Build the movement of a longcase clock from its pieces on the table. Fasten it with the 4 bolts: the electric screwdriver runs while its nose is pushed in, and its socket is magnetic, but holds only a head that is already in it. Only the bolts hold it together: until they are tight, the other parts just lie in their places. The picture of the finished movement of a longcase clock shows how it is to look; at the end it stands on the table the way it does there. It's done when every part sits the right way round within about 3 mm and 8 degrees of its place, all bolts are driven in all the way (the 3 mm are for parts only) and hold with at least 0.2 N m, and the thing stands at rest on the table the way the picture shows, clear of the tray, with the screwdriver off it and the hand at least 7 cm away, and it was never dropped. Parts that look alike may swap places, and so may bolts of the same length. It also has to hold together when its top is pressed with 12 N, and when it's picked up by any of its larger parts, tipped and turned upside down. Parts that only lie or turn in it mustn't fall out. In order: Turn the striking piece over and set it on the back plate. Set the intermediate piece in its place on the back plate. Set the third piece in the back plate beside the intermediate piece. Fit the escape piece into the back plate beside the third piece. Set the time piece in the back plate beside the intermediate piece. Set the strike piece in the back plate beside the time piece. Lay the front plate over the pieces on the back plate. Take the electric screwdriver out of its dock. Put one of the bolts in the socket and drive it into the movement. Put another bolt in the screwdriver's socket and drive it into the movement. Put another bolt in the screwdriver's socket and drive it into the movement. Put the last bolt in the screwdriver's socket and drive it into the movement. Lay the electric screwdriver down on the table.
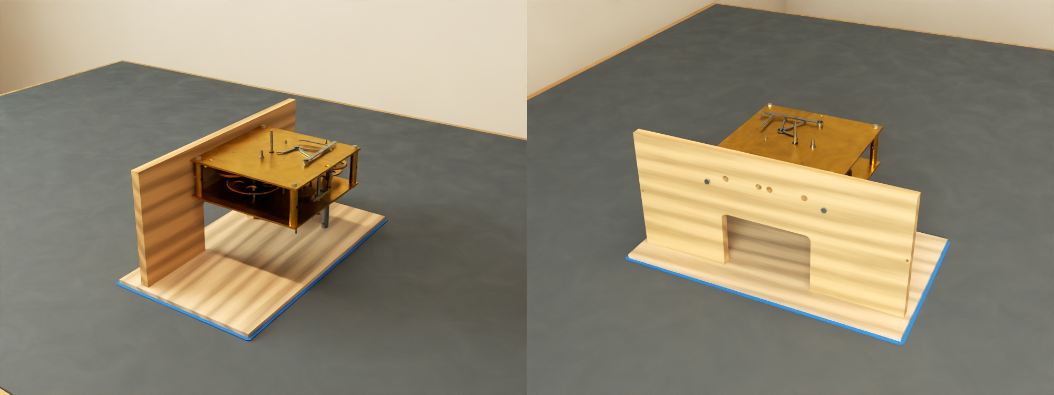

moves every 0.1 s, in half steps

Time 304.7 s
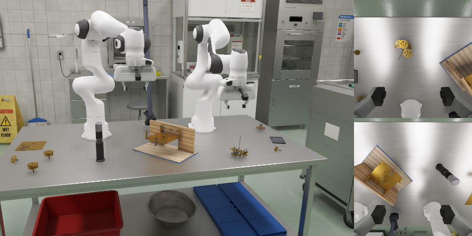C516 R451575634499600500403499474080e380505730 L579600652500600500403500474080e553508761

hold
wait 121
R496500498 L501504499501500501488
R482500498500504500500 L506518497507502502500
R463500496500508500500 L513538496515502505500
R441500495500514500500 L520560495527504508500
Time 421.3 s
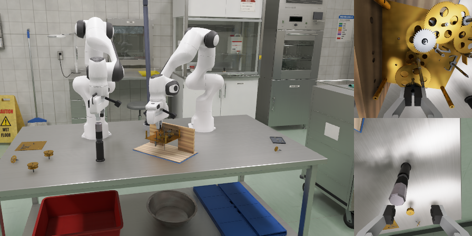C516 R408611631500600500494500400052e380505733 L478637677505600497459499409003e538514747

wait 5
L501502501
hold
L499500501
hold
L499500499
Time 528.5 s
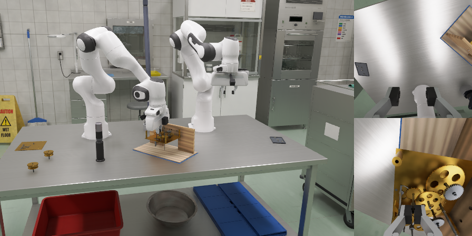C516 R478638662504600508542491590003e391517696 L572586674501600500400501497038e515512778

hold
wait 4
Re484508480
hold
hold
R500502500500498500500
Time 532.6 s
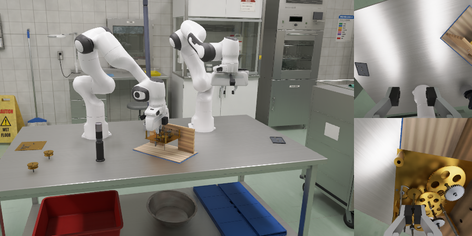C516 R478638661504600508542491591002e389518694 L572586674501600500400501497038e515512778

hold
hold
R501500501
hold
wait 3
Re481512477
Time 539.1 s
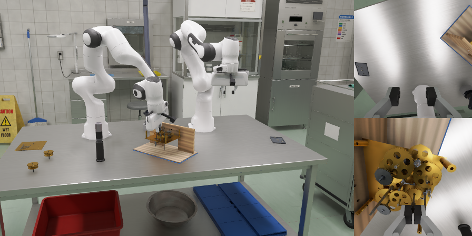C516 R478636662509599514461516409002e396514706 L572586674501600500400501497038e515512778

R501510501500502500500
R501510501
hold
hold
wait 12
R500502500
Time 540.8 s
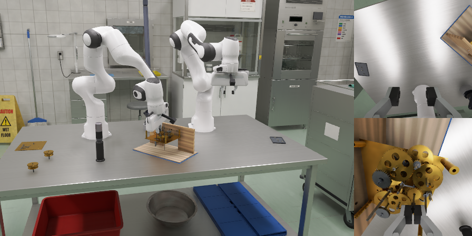C516 R478638662509599513460516410002e397514705 L572586674501600500400501497038e515512778

hold
R500502500
hold
hold
hold
hold
hold
hold
R500502500
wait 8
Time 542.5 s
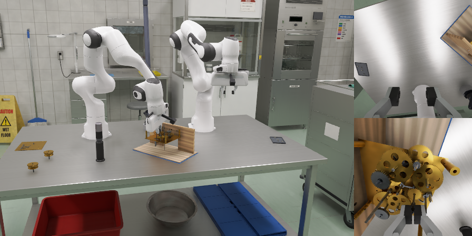C516 R478638662509599513460516410002e397514705 L572586674501600500400501497038e515512778

hold
hold
R501502499
hold
hold
R500500500
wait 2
R501502501
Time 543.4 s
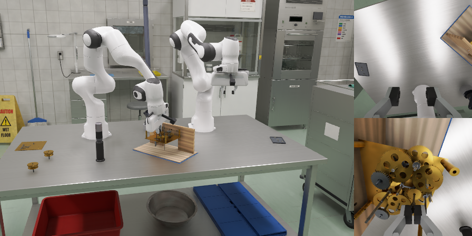C516 R479638662509599513460516410002e397514705 L572586674501600500400501497038e515512778

hold
hold
R499502501
hold
hold
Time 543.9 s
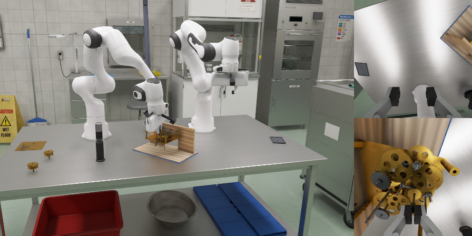C516 R479638662509599513460516410003e397514705 L572586674501600500400501497038e515512778

hold
hold
hold
hold
hold
hold
hold
Re505500506
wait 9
R500500500
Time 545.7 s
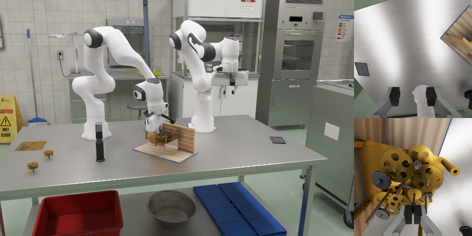C516 R479638662509599513461516410003e398514706 L572586674501600500400501497038e515512778

hold
hold
hold
R500498500
hold
hold
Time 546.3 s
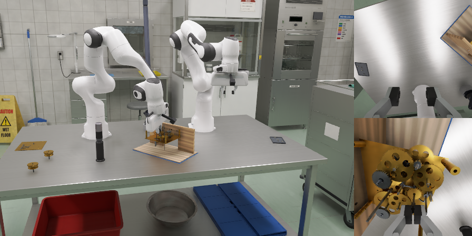C516 R479638662509599513460516410002e397514706 L572586674501600500400501497038e515512778

hold
hold
hold
R499502499
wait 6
R501502501
hold
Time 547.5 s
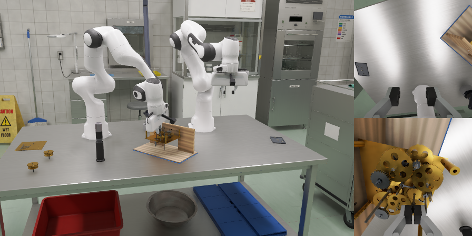C516 R478638662509599513460516410002e398514706 L572586674501600500400501497038e515512778

hold
hold
R499500501
hold
R499502501
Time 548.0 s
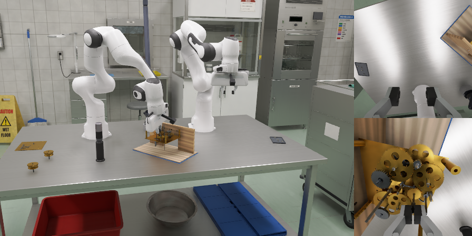C516 R478638662509599513461516410003e397514706 L572586674501600500400501497038e515512778

hold
R499502499
R500500497
hold
hold
R500500500499500499500
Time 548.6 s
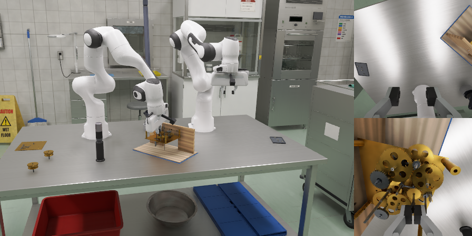C516 R478638662509599514460516410002e398514705 L572586674501600500400501497038e515512778

hold
hold
hold
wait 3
R501502499
hold
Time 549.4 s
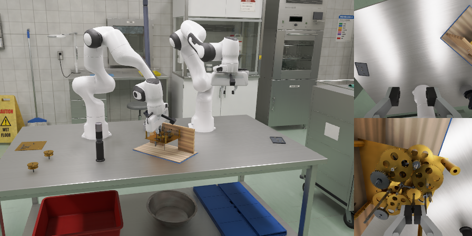C516 R478638662510599513461516409002e397514706 L572586674501600500400501497038e515512778

R500502500
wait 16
R500498500
R500492500
R500488500499494499500
R500488500496484498500
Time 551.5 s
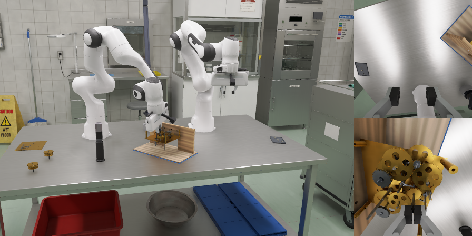C516 R478637662510599513462516409002e397514707 L572586674501600500400501497038e515512778

R500492500496466498500
R501496499494450497500
R500500500496442496500
R499502501496440496500
R500500500496438496500
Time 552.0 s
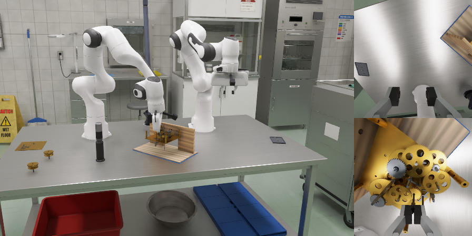C516 R478636662507599513505512401002e396514706 L572586674501600500400501497038e515512778

R501500499496438496500
R500500500497438494500
R500500500497438494500
R500498500496438496500e501500499
R500498500496438496500
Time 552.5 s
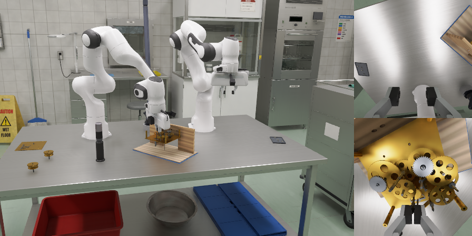C516 R478636662504599513559508419002e396514704 L572586674501600500400501497038e515512778

R500500500496438496500
R500500500496438496500
R499500501496438496500
R500500500496438496500
R500500500499438496500
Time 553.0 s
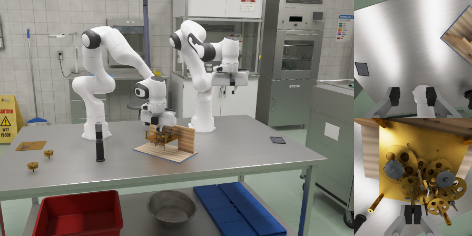C516 R478636662502599511593502464002e395515703 L572586674501600500400501497038e515512778

R500500500499438496500
R500500500496438496500
R500500500496438496500
R500500500496438496500
R499500499497440494500
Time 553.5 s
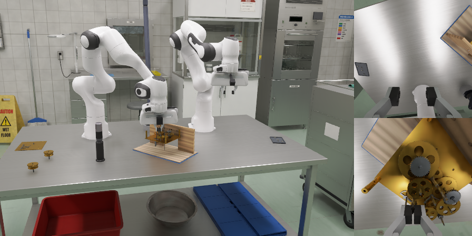C516 R478636662500600509598499521002e394515701 L572586674501600500400501497038e515512778

R500500500497440494500
R500500500496438496500
R500500500496438496500
R499500499496438496500
R500500500497440494500
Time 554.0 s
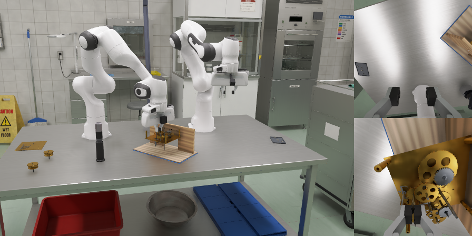C516 R478636661500600505571496571002e392515700 L572586674501600500400501497038e515512778

R500502500497442494500
R500500500497452497500
R500500500499466499500
R500500500499482499500
hold
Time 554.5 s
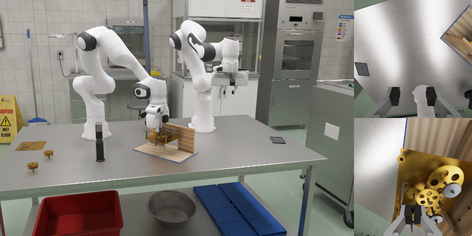C516 R478636661501600504539496592002e391516698 L572586674501600500400501497038e515512778

R501500501500498500500
hold
hold
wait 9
R500502500
R500508500
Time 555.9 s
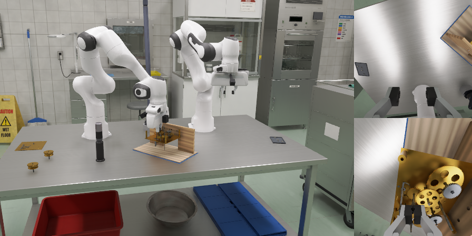C516 R478636662501600504538496592002e391516698 L572586674501600500400501497038e515512778

R501508501
hold
R500500500499500499500
hold
hold
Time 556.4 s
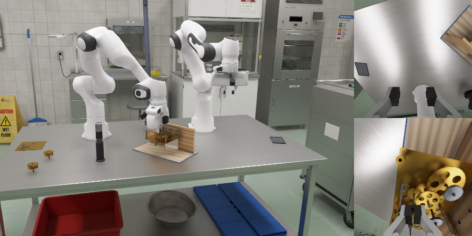C516 R478637662502600503538496592002e391516698 L572586674501600500400501497038e515512778

hold
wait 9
R499502499
hold
R500504500
R500502500
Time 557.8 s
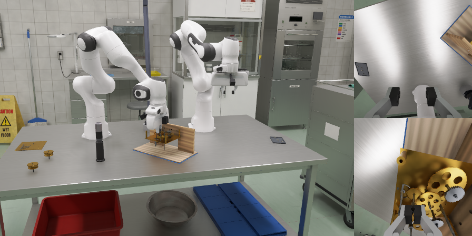C516 R478638662502600503538496592002e391516697 L572586674501600500400501497038e515512778

hold
hold
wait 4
R501502501
hold
hold
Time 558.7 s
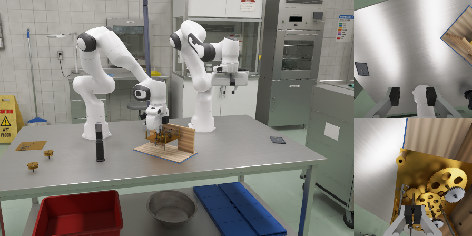C516 R478638662502600503539496592002e391516697 L572586674501600500400501497038e515512778

hold
R499500499
hold
hold
R500502500
hold
hold
R500500500
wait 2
R503500500
hold
R501502501
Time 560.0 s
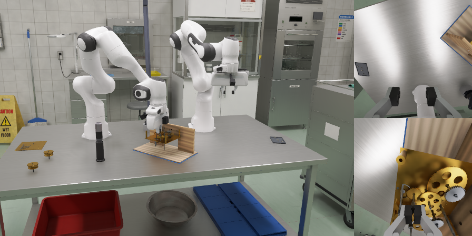C516 R478638662502600503539496592002e391517697 L572586674501600500400501497038e515512778

hold
hold
R499500501
hold
hold
